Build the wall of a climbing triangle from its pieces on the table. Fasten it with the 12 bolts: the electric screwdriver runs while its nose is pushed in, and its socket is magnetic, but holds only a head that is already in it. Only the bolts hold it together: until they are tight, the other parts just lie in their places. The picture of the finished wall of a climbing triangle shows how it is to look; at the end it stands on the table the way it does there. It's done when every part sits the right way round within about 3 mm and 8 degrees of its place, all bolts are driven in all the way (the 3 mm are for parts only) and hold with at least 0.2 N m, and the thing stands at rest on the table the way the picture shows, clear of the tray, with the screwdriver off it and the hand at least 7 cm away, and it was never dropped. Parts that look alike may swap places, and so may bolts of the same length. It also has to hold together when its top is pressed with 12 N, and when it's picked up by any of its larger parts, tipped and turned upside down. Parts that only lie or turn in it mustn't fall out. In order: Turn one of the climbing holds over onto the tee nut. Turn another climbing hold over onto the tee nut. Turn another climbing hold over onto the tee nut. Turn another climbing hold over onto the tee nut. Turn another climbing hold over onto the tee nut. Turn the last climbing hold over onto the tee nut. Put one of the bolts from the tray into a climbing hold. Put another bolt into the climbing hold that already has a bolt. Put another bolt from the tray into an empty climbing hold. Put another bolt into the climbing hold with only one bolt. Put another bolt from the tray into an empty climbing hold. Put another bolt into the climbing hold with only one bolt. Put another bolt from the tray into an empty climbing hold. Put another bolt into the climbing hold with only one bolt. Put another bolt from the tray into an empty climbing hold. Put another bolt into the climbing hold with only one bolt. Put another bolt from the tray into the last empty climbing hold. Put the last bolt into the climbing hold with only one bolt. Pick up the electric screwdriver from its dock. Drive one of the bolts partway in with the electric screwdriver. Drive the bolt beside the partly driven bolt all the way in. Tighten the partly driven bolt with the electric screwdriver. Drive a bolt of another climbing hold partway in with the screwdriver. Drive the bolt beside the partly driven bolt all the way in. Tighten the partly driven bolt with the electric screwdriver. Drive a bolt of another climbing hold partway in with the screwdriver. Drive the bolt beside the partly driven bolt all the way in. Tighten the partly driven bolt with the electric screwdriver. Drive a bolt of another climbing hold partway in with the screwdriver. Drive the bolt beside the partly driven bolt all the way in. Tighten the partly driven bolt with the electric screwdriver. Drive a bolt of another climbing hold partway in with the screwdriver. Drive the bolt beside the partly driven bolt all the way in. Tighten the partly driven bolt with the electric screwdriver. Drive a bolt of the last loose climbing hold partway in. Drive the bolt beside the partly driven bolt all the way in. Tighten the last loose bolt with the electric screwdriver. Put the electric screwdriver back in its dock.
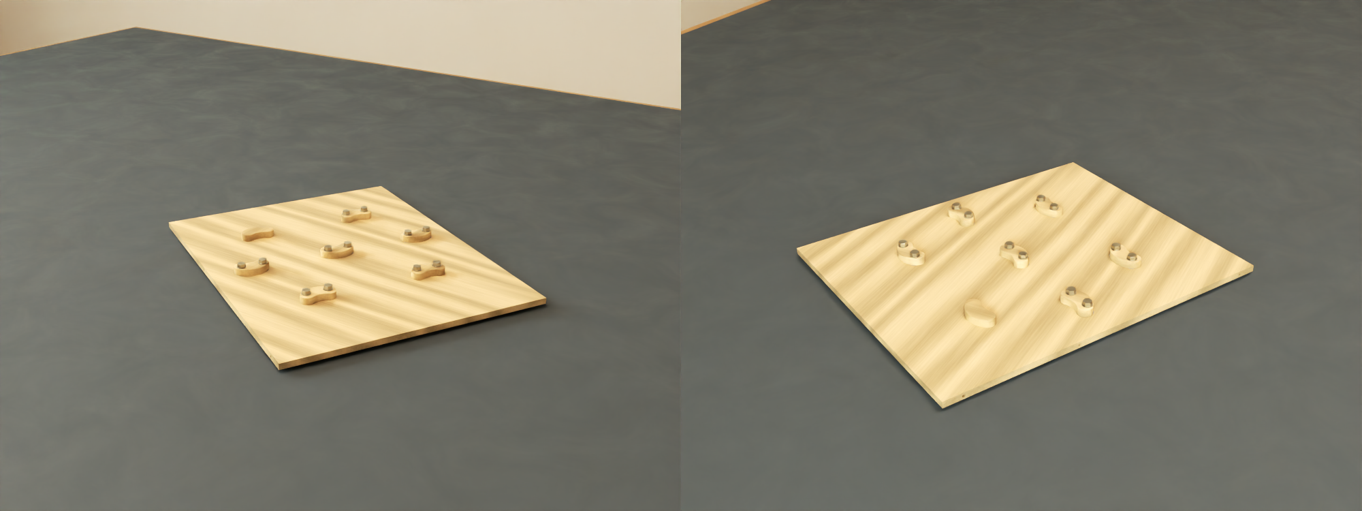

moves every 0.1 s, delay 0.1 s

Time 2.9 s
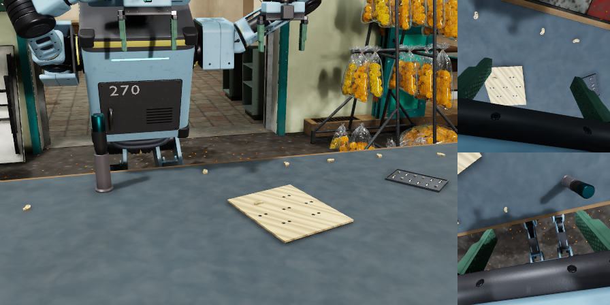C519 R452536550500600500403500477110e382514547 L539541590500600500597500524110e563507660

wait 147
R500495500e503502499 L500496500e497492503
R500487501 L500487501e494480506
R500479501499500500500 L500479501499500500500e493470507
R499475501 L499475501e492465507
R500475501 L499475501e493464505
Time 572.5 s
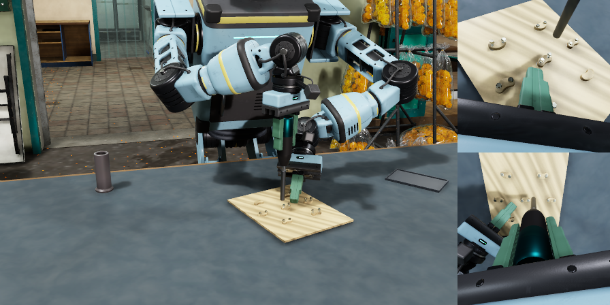C519 R532586509500600500428500431035e468557540 L541625519477556420404500528000e622562582

R500503502
Re497496498
hold
L501507501
hold
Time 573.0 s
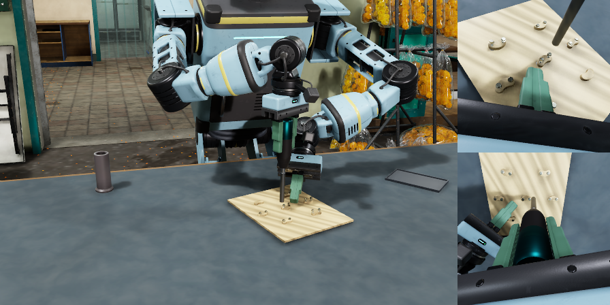C519 R532587510499600500428500431035e466557540 L541625519477556421404500528000e622562582

L501506501
hold
hold
hold
hold
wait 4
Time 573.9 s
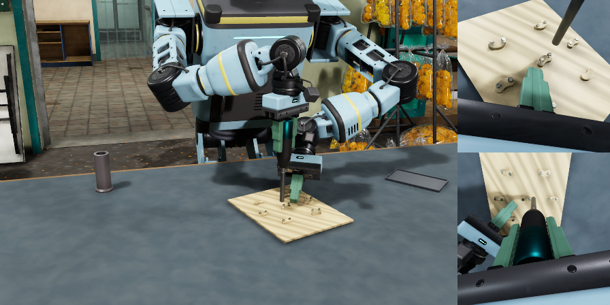C519 R532587510499600501428500431035e466557540 L541625519477556421404500528000e622562582

hold
hold
hold
hold
hold
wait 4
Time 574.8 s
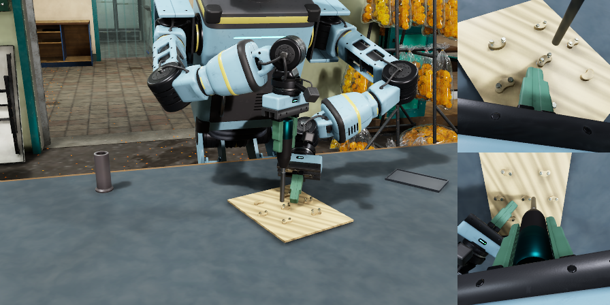C519 R532587510499600501428500431035e466557540 L541625519477556421404500528000e622562582

hold
R501501501
R502503503
R503504504
R503503504
R502502503
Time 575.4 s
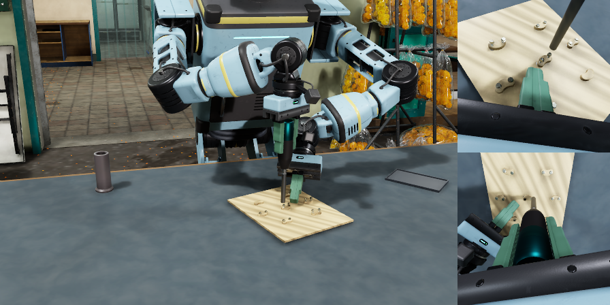C519 R533589511500600500428500431035e467558540 L541625519477556421404500528000e622562582

R502502502
R501502501
R500502500
R500502499
R500502499
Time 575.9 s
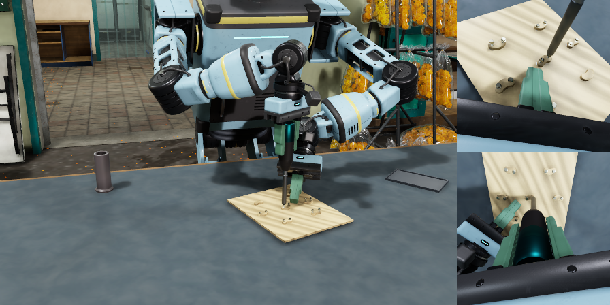C519 R534590512500600501428500431035e467559540 L541625519477556421404500528000e622562582

R500501500
R500501500
hold
hold
hold
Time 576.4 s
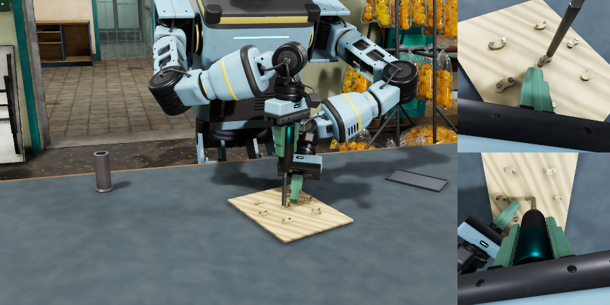C519 R534591512499600501428500431035e467559540 L541625519477556421404500528000e622562582

hold
Re507513506
hold
hold
hold
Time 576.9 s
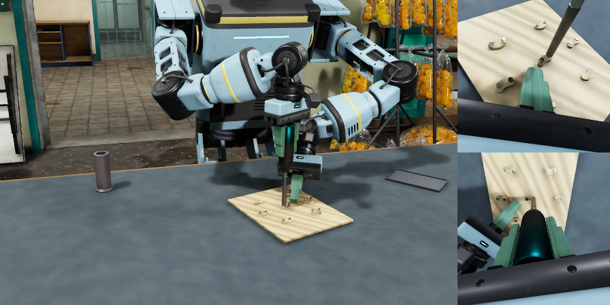C519 R534591512500600500428500431035e468563542 L541625519477556421404500528000e622562582

hold
R501500500
hold
hold
hold
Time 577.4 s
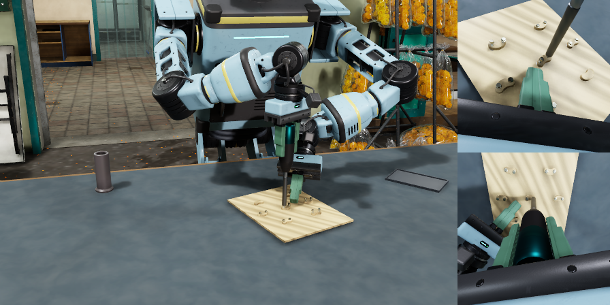C519 R534591512499600500428500431035e469563542 L541625519477556421404500528000e622562582

hold
hold
Re501504502
hold
R500500500
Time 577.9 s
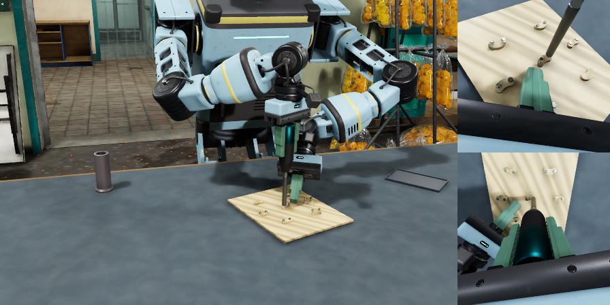C519 R534591512500600501428500431035e469564542 L541625519477556421404500528000e622562582

R500501500
R500503500
R500505500
hold
hold
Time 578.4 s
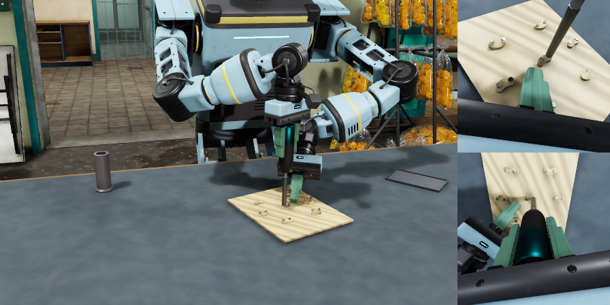C519 R534591512499600500428500431035e469564543 L541625519477556421404500528000e622562582

R500504499
hold
hold
R500504500
hold
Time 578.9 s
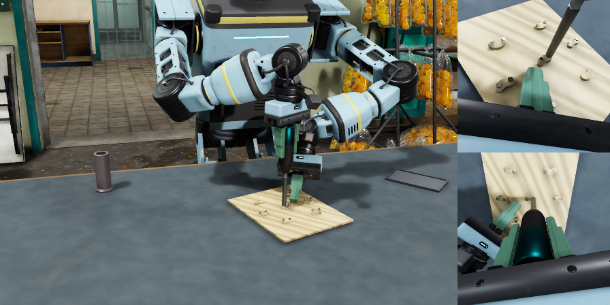C519 R534592512499600500428500431035e469564543 L541625519477556421404500528000e622562582

hold
hold
R500504499
hold
hold
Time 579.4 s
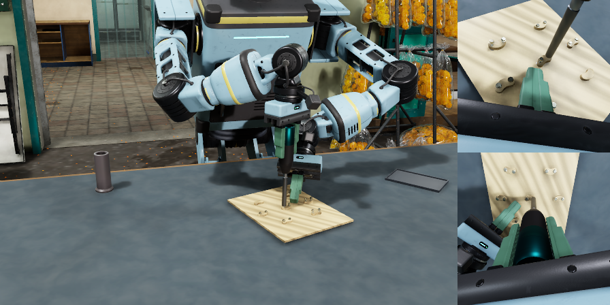C519 R534592512500600500428500431035e469564543 L541625519477556421404500528000e622562582

R500504500
hold
hold
Re505510506
hold
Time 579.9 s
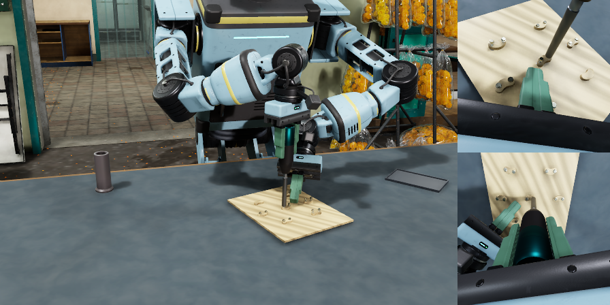C519 R534592512500600500428500431035e469564543 L541625519477556421404500528000e622562582

hold
L501507501
R500501499
R500498499
R500495499e497493497
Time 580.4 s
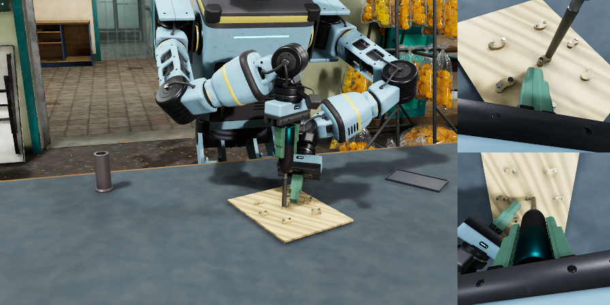C519 R534592512500600500428500431035e471566544 L541625519477556420404500528000e621562582

R501491499
R504488498e501487495
R506491498
R504494497e500490496
R502497499
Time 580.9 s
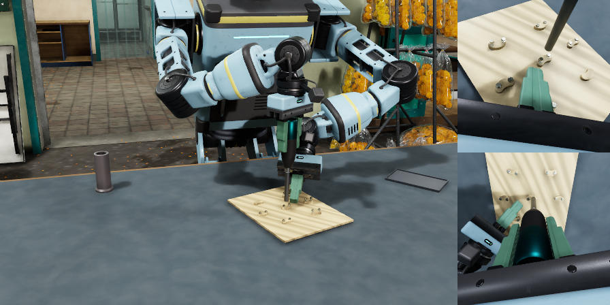C519 R536587512500600500428500431035e471560541 L541625519477556420404500528000e622562582

R500498499 L501506501
hold
hold
hold
hold
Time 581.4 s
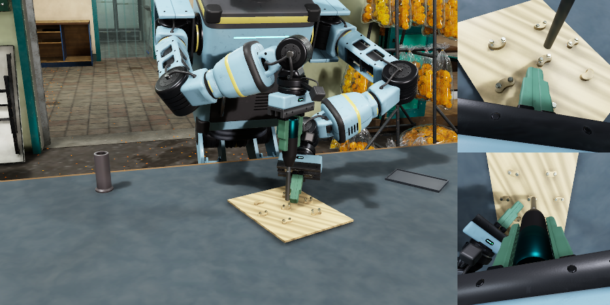C519 R536587511500600500428500431035e471560541 L541625519477556421404500528000e622562582

hold
hold
hold
hold
hold
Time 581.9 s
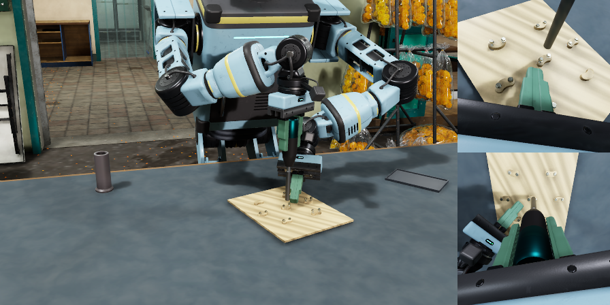C519 R536587511500600500428500431035e471560541 L541625519477556421404500528000e622562582

hold
hold
hold
hold
hold
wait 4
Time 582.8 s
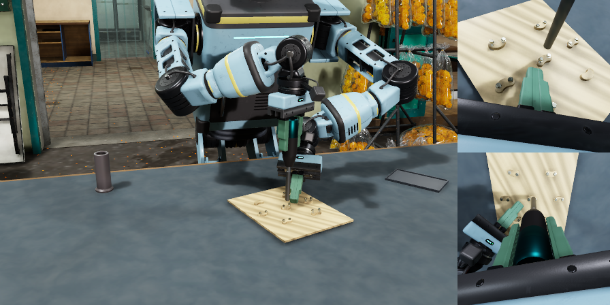C519 R536587511500600501428500431035e471560541 L541625519477556421404500528000e622562582

hold
R501500501
R502502503
R503504505
R504504505
R503503504
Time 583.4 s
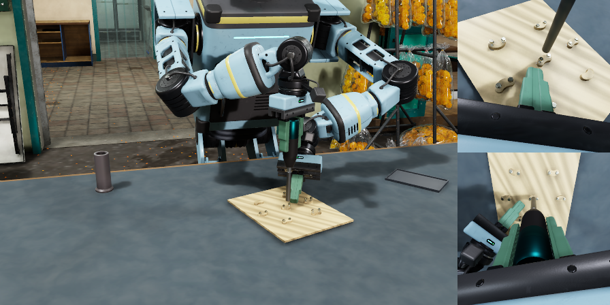C519 R537589513499600500428500431035e471561542 L541625519477556421404500528000e622562582

R502501503
R501501501
R501502500
R500502500
R500502500
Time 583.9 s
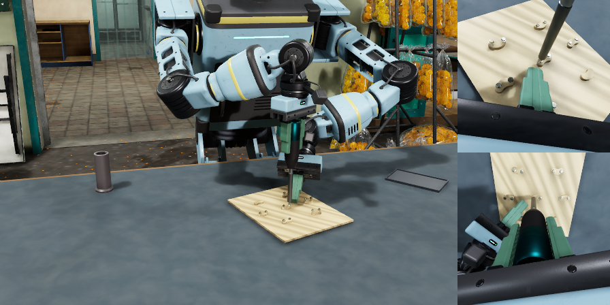C519 R538590514499600500428500431035e471562542 L541625519477556421404500528000e622562582

R500502499
R500502499
hold
hold
hold
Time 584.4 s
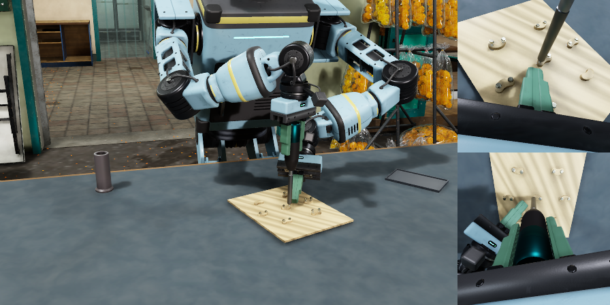C519 R538591514499600500428500431035e471562542 L541625519477556421404500528000e622562582

hold
hold
Re505509505
hold
hold
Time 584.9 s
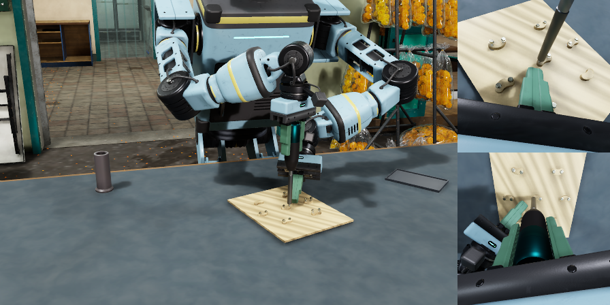C519 R538591514500600500428500431035e472564543 L541625519477556421404500528000e622562582

hold
R501500500
hold
hold
R500499500
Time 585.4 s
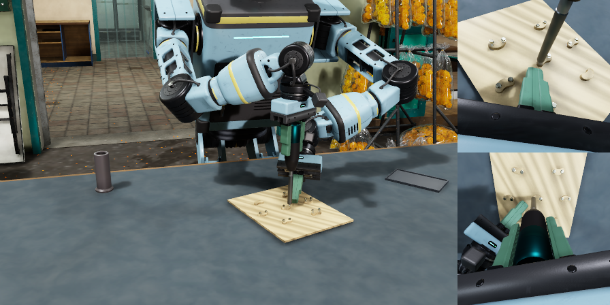C519 R538591514499600501428500431035e473565544 L541625519477556421404500528000e622562582

hold
hold
hold
hold
hold
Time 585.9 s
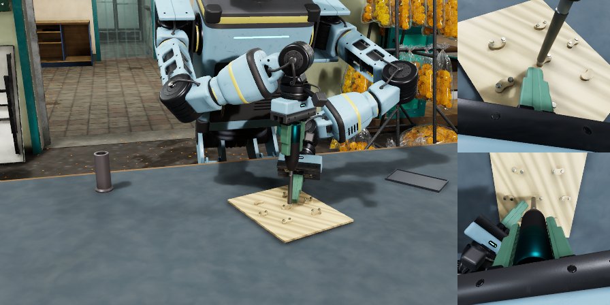C519 R538591514500600500428500431035e473565544 L541625519477556421404500528000e622562582

R500502500
R500504500
R500505500
hold
R500504499
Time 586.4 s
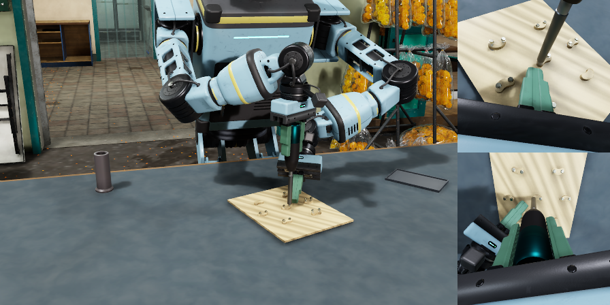C519 R538591514499600500428500431035e473565544 L541625519477556421404500528000e621562582

R500504499
hold
hold
hold
hold
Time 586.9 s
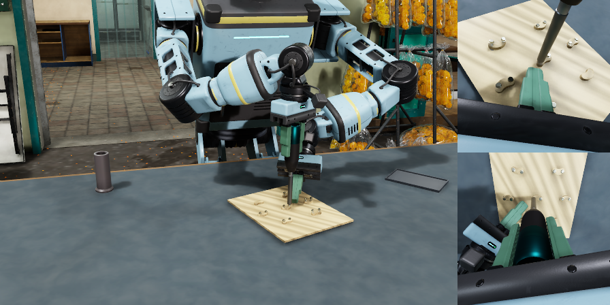C519 R538592514499600500428500431035e473565544 L541625519477556421404500528000e622562582

R500505500
hold
hold
hold
hold
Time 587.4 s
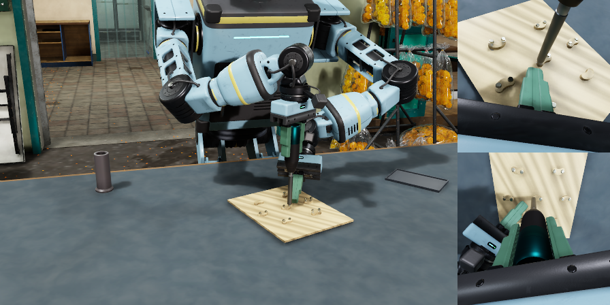C519 R538592514499600500428500431035e473565544 L541625519477556421404500528000e622562582

hold
hold
hold
hold
hold
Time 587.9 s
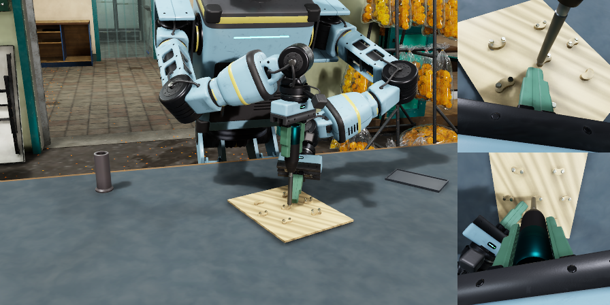C519 R538592514499600500428500431035e473565544 L541625519477556421404500528000e622562582

hold
hold
R500504499
R500505499
hold
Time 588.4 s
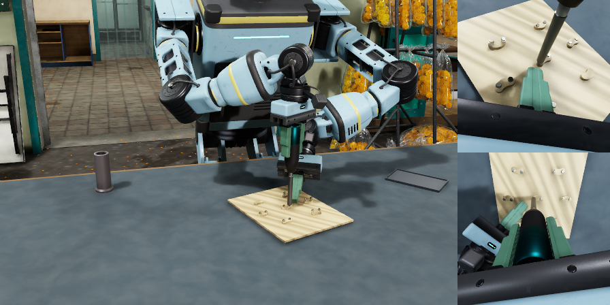C519 R538592514500600500428500431035e473565544 L541625519477556421404500528000e622562582

hold
hold
R501505500
hold
hold
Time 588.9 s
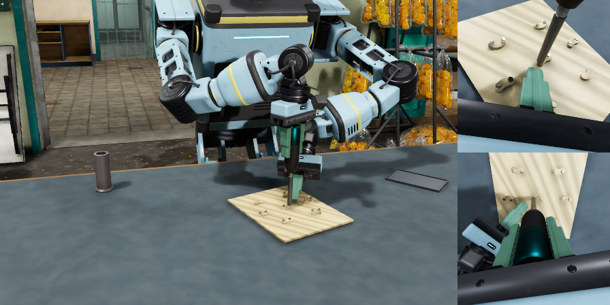C519 R538592514499600500428500431035e473565544 L541625519477556421404500528000e622562582

R500504499501500499500
hold
R500505500
hold
hold
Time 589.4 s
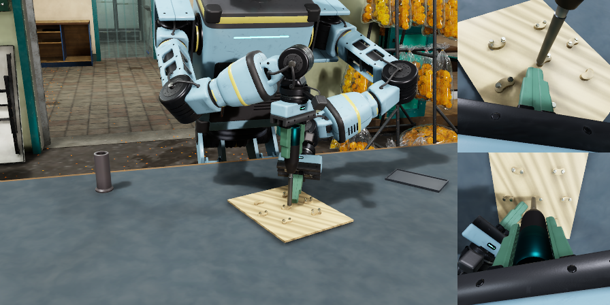C519 R538593514500600501428500431035e473566544 L541625519477556421404500528000e622562582

hold
hold
R501505499
hold
hold
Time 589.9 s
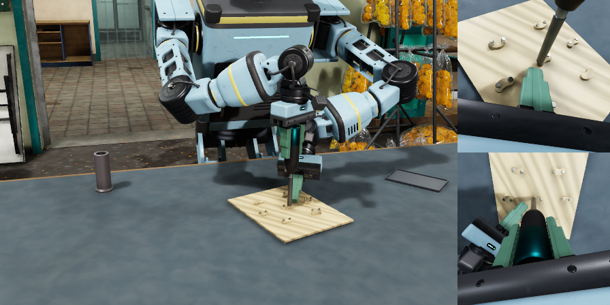C519 R538593514499600501428500431035e473566544 L541625519477556421404500528000e621562582

hold
hold
R500505500
hold
hold
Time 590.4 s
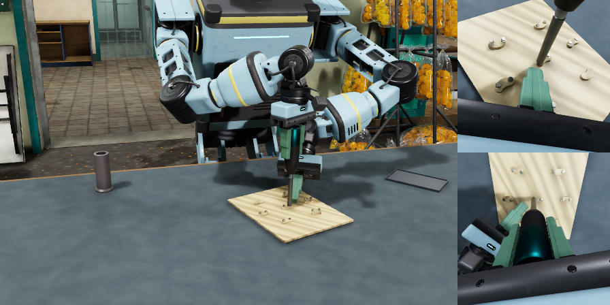C519 R538593514500600501428500431035e473566544 L541625519477556421404500528000e622562582

hold
hold
hold
hold
hold
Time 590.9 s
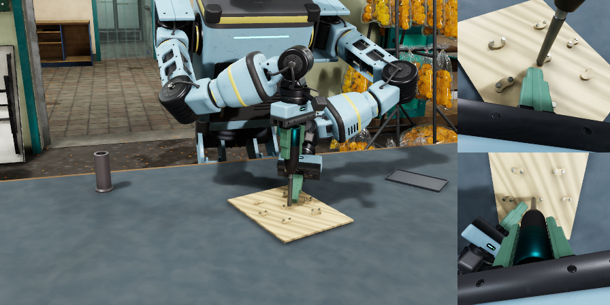C519 R538593514500600501428500431035e473566544 L541625519477556421404500528000e622562582

hold
Re503508505
hold
hold
L501507500
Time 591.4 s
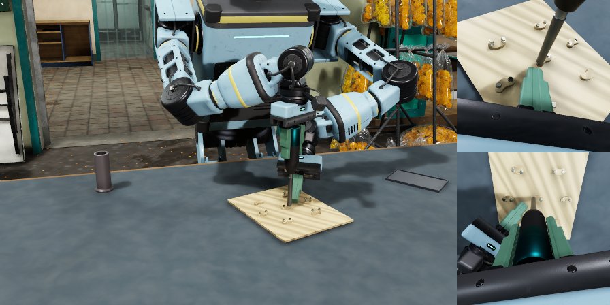C519 R538593514500600500428500431035e474567545 L541625519477556421404500528000e621562582

hold
R501502500
R501499500e498497498
R501495499
R500491499e496490495
